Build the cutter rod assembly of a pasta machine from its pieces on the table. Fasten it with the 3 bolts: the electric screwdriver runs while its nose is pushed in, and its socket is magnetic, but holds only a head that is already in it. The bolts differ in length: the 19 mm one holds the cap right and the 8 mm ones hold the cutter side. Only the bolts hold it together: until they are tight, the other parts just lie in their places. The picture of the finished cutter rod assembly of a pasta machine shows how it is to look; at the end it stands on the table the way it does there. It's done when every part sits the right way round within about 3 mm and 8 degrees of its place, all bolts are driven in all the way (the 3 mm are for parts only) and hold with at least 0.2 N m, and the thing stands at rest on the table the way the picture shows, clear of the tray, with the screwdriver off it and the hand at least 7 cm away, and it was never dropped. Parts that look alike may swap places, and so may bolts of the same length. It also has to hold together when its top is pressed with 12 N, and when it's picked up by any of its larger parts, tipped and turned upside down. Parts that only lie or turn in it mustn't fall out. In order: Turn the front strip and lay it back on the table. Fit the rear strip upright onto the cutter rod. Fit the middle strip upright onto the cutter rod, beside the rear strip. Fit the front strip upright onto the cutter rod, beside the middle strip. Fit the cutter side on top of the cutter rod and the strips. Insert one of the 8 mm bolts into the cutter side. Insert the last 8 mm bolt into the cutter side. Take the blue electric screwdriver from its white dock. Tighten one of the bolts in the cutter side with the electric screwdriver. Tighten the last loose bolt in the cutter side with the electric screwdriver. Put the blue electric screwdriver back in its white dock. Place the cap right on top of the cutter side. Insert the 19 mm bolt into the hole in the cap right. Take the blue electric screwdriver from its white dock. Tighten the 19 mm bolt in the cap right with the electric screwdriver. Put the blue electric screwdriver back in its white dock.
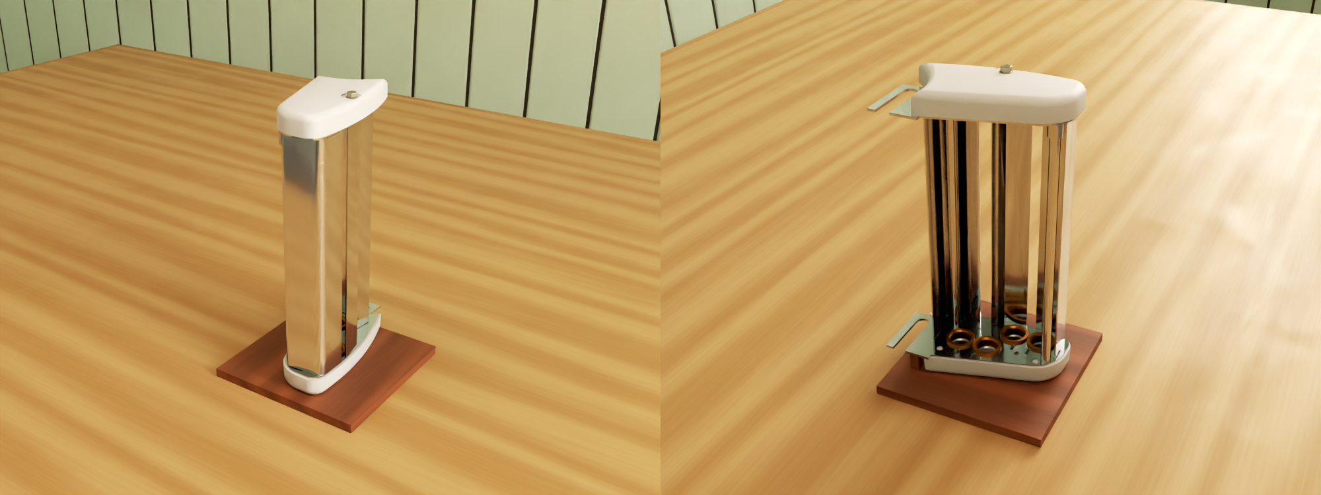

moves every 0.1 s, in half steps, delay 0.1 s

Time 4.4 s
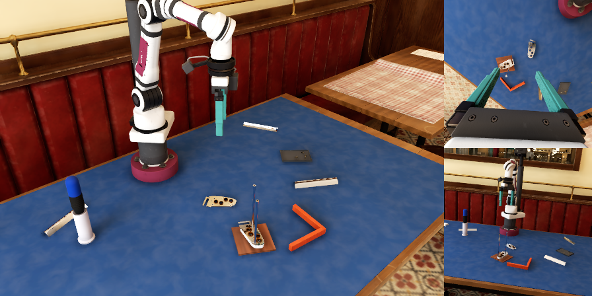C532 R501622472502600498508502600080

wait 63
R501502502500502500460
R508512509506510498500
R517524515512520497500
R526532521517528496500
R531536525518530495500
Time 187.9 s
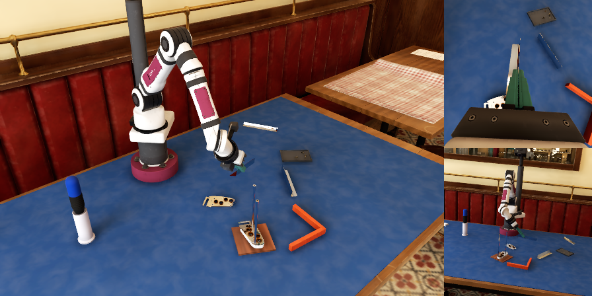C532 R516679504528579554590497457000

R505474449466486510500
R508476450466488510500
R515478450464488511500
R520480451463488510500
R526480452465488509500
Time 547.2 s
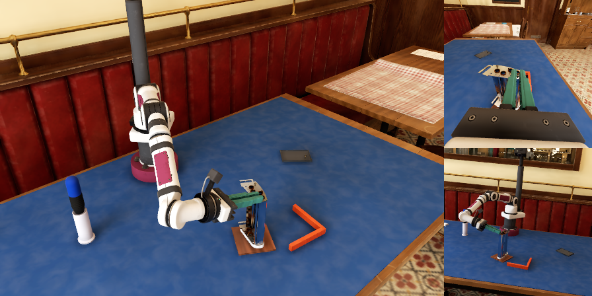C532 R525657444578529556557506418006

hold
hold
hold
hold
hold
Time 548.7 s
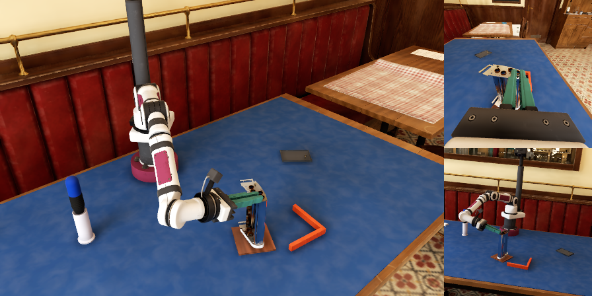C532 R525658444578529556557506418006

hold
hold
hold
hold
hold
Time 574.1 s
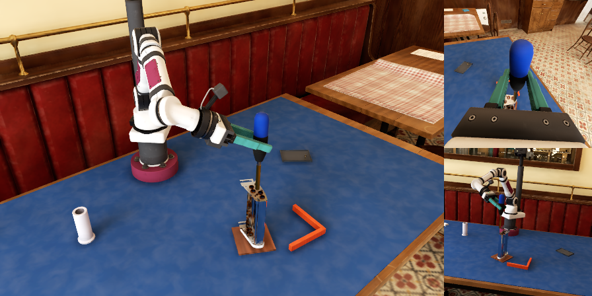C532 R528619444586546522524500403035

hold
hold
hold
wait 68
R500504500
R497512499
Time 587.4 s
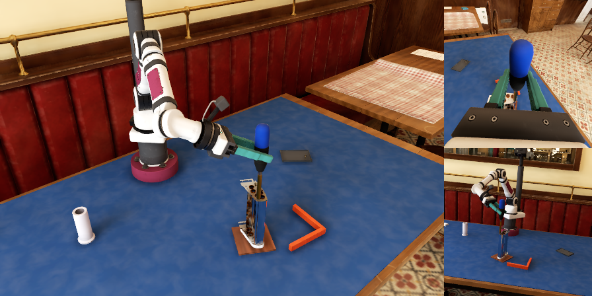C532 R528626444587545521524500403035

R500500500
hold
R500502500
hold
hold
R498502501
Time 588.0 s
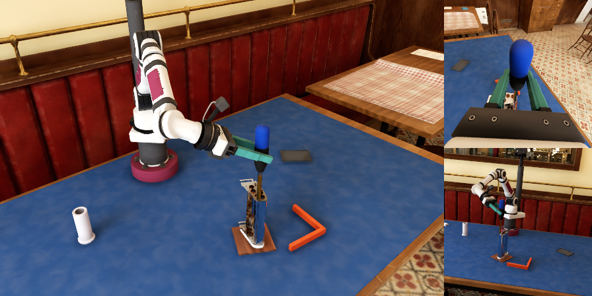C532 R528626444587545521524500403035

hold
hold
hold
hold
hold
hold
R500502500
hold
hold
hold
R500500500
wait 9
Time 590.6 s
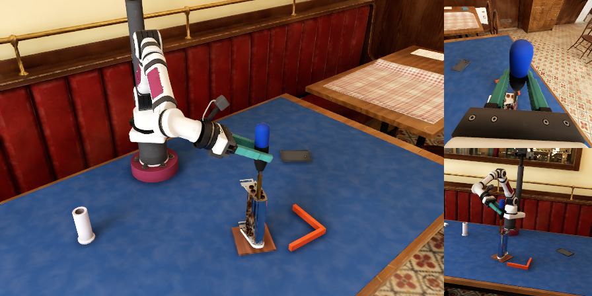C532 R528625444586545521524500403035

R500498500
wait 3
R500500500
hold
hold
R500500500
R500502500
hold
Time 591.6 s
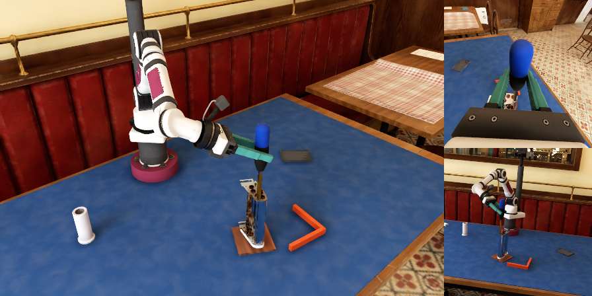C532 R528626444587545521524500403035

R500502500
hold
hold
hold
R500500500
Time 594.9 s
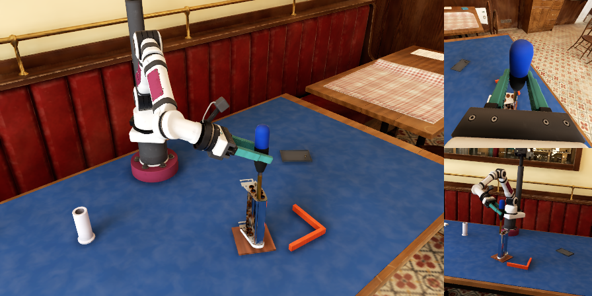C532 R528626444587545521524500403035

R497504499
R494504499
hold
R496502498
R499502498
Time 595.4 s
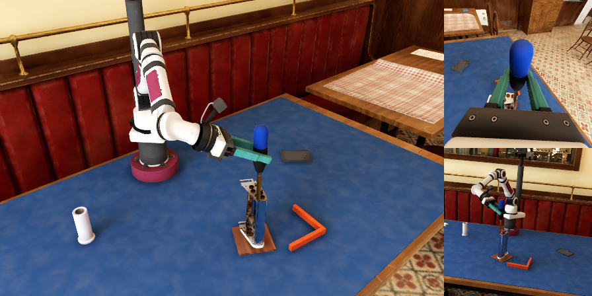C532 R528626444587544521524500403035

R501504497
R502504499
R501502502
R502502503
R499502503
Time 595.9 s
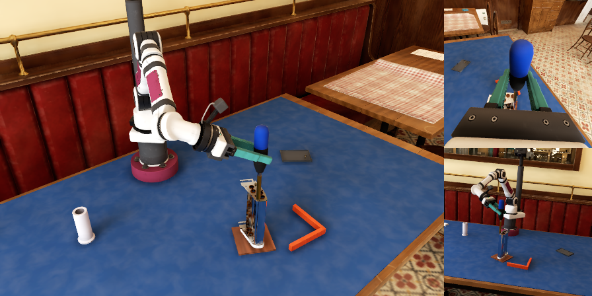C532 R528626444587545522524500403035

R498502504
R497502502
R496504501
hold
R496504498
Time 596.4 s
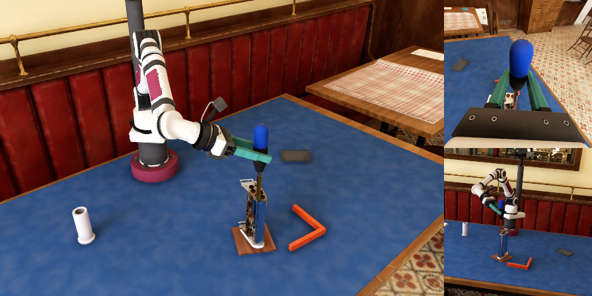C532 R528626444587544521524499403035

R499504498
R500504500
R500502500
hold
hold
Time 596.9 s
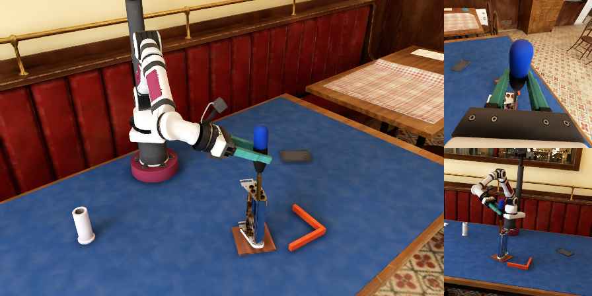C532 R528626444587544521524500403035

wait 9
R500504500
R503504501
hold
R499502503
R498502504
R495502503
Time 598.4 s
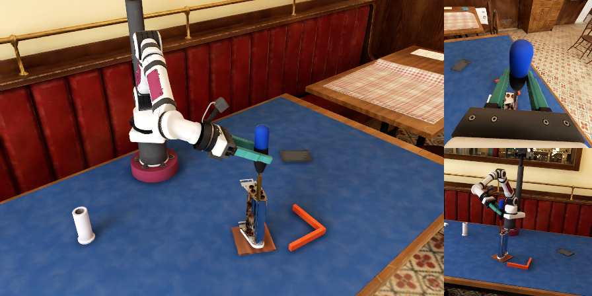C532 R528626444587545521524500403035

R496502501
R496504498
R498504497
R498504497
R501504497
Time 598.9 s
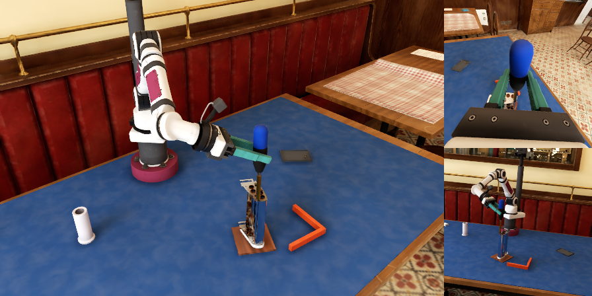C532 R528626444587544522524500403035

hold
R503502501
R503502501
R501502502
R498502501
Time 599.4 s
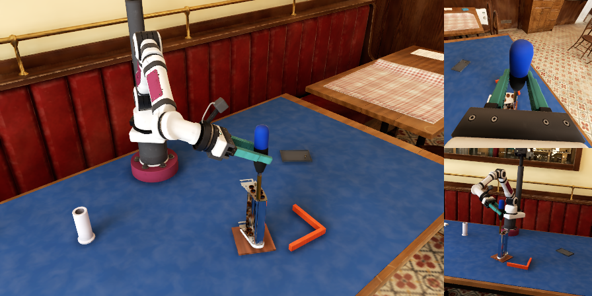C532 R528626444587545522524500403035

hold
R497500499
hold
hold
hold
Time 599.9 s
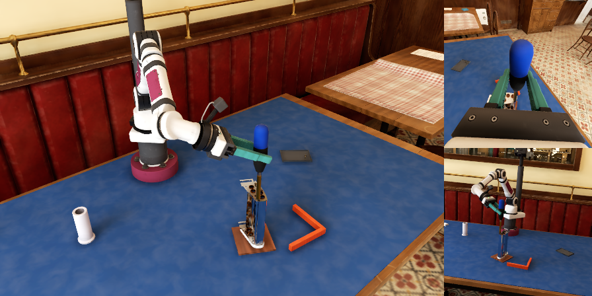C532 R528626444587544521524500403035

hold
hold
hold
hold
hold
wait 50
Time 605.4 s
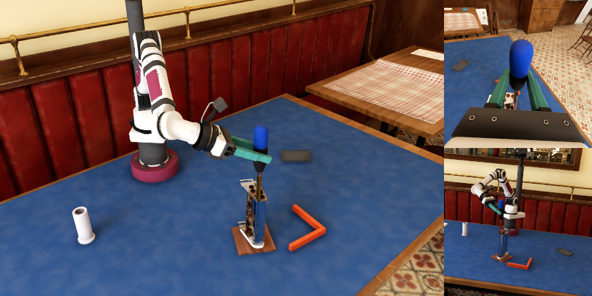C532 R528626444587545522524500403035

hold
hold
hold
hold
hold
hold
hold
hold
hold
hold
hold
hold
R497502499
R496502501
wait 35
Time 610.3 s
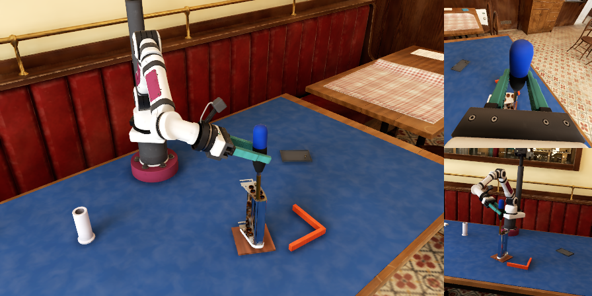C532 R527626444587544521524499403035

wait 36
R501500502
hold
hold
hold
hold
hold
hold
hold
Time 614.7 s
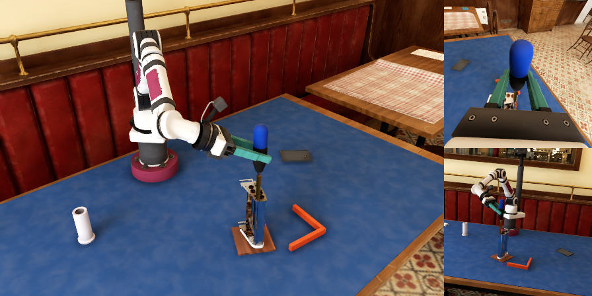C532 R527626444587545521524499403035

hold
hold
hold
hold
hold
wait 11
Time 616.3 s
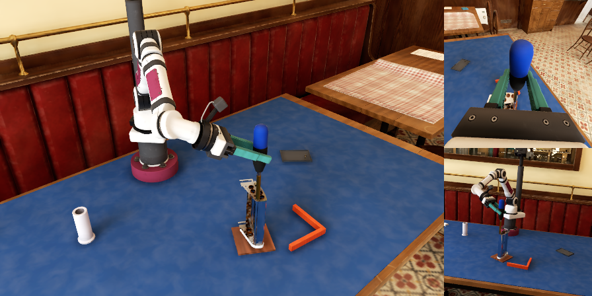C532 R527626444587545521524500403035

hold
hold
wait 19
R500502500
R500504500
R500506500
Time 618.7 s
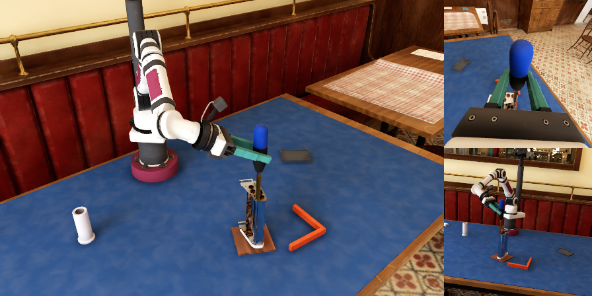C532 R528626444587545521524500403035

R500508500
R500508500
R500508500
R500508500
R500508500
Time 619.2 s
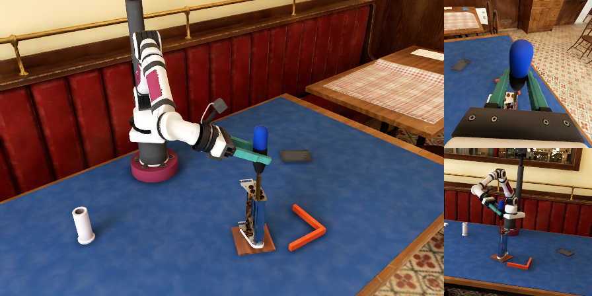C532 R527627444587545521524500403035

hold
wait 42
R500504500
R500502500
R500498500
R500498500
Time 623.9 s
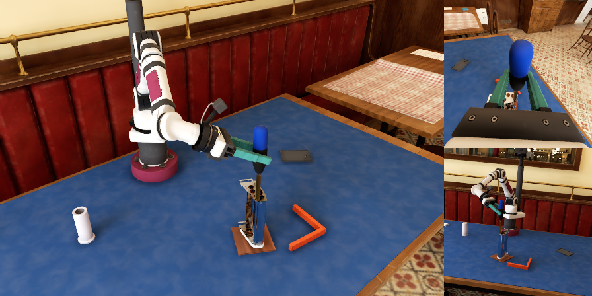C532 R527627444587545521524500403035

R500498500
hold
R500500500
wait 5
R498498501
R498492501
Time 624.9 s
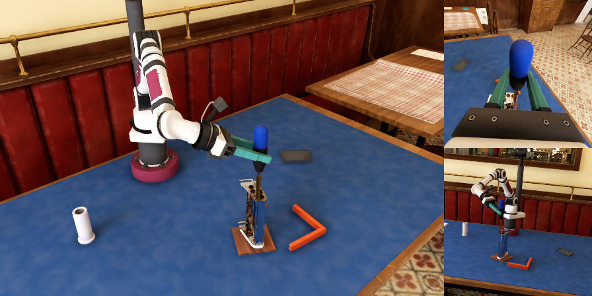C532 R528626444587545521524500403035

R500484500
R503472498
R506466498
R506474498
hold
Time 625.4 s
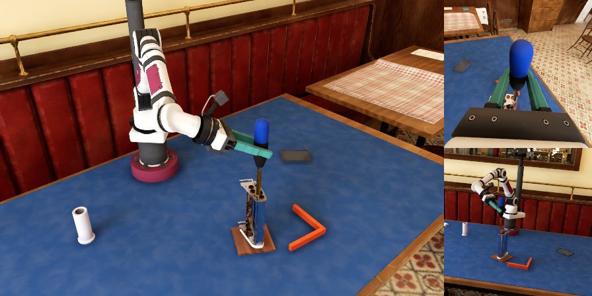C532 R528622444586546522524500403035

R500496500
hold
R500498500500498500500
hold
hold
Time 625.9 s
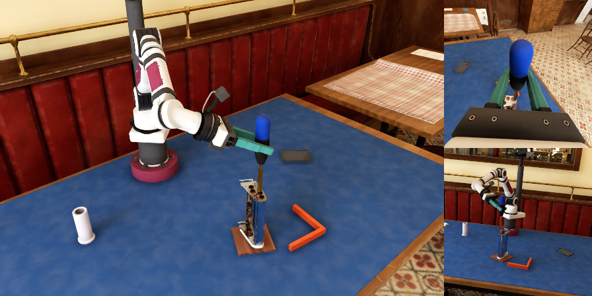C532 R528620444586545522524500403035

hold
hold
hold
hold
hold
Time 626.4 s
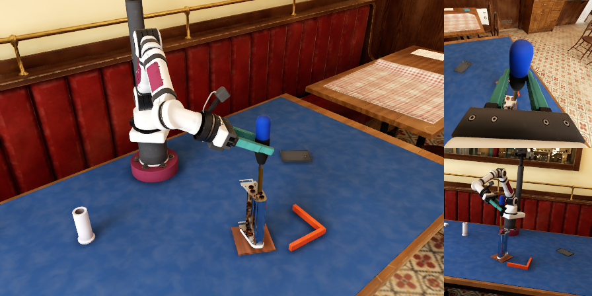C532 R528620444586545522525500403035

hold
hold
hold
hold
hold
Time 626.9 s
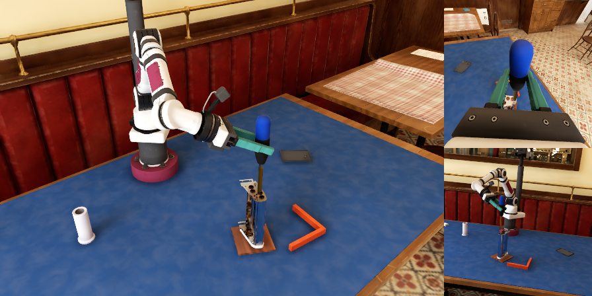C532 R528620444586545522525500403035

hold
hold
hold
hold
hold
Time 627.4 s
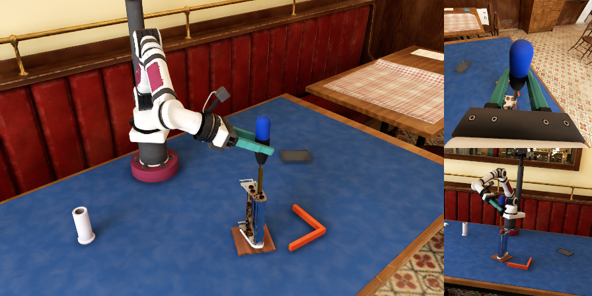C532 R528620444586545522525500403035

hold
hold
hold
hold
hold
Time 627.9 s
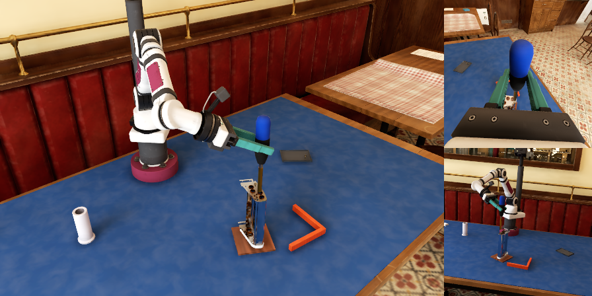C532 R528620444586545522525500403035

hold
hold
hold
hold
hold
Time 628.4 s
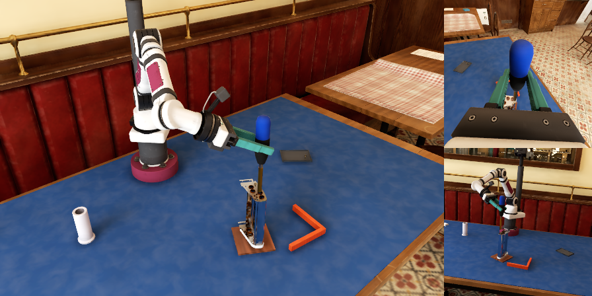C532 R528620444586545522525500403035

hold
hold
hold
hold
hold
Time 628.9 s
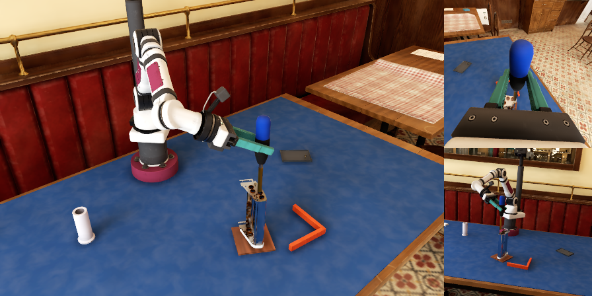C532 R528620444586545522525500403035

hold
hold
hold
hold
hold
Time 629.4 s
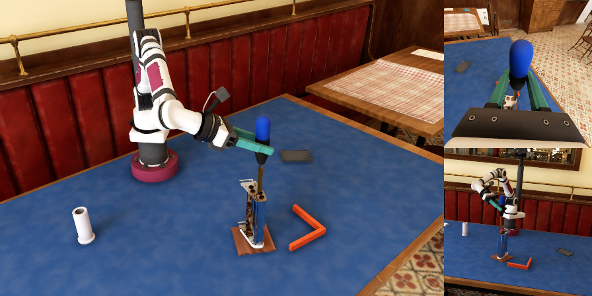C532 R528620444586545522525500403035

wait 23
R501500502
R505506508494500506500
R509512513489500509500
R511514517487500513500
R511514517487500513500
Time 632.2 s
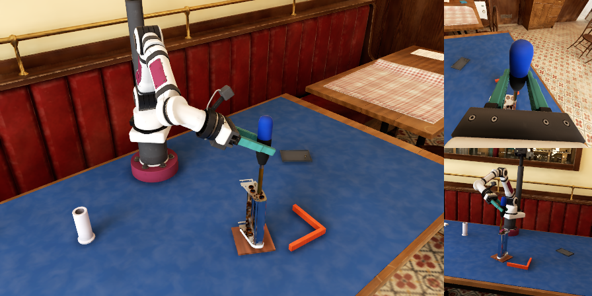C532 R530622446584550520525496403035

R513514516487500513500
R512512514488500510500
hold
hold
hold
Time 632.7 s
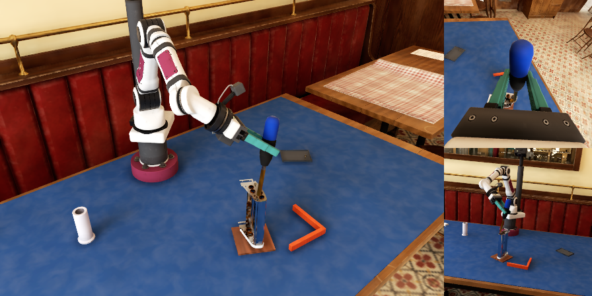C532 R532625449579559515525490404035

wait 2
R500500500
R499502498
R497506499
R497506499
R497504499
R497502499
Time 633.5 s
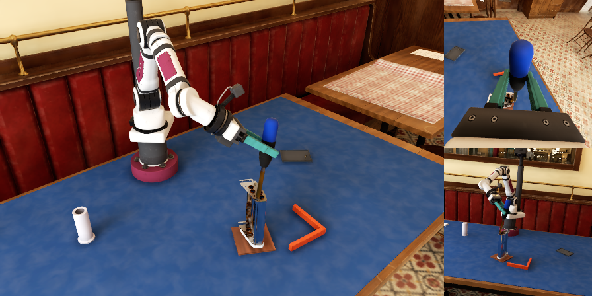C532 R532626449579559515525490404035

hold
hold
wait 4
R502500499
hold
R500502500
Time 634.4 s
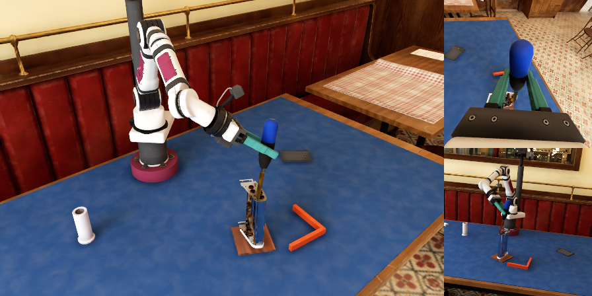C532 R532627448579559515526490404035

hold
hold
R499498498
hold
R500500500
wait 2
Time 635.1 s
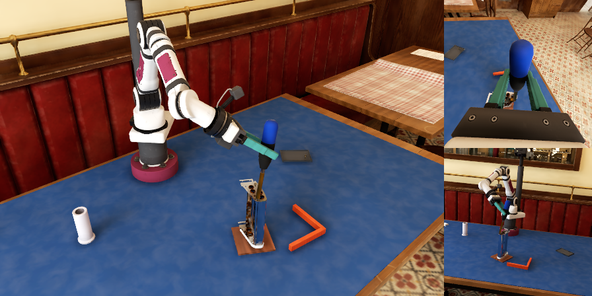C532 R532627448579559515525490404035

hold
hold
R499500498
hold
hold
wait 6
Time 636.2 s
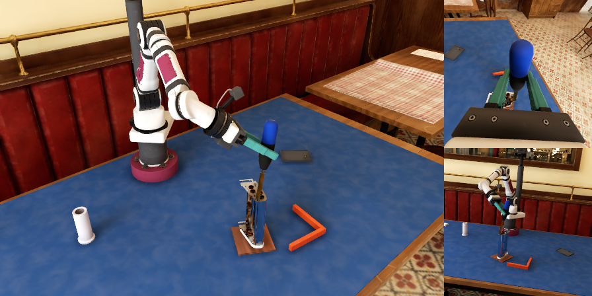C532 R532627448580559515525490404035

hold
hold
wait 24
R500502500
R500504500
R499506498
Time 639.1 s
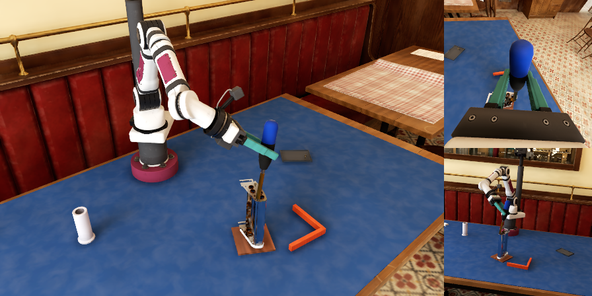C532 R532627448580559515525490404035

R497508499
hold
R499508498
hold
hold
